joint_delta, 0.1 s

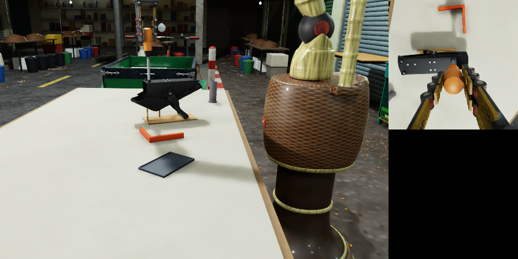R joints -1 21 15 77 0 67 66, 680 7 352, 0 0 -100, 91 41 0, 36. Torso joints 219. Base. Camera 457 1288 400, 3 -95 -31, -100 -3 1

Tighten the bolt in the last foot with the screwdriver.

R500500503503500497501484 B500500500
